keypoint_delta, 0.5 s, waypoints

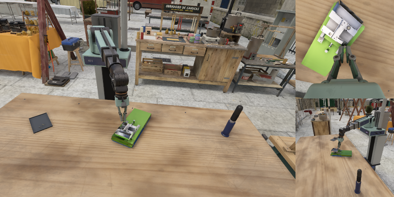R -98 594 642, 7 97 -25, -96 0 -29, 6. Base. Camera 686, 4 57 82, 100 -8 0

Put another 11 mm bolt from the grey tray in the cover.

R500505499495499499506499502
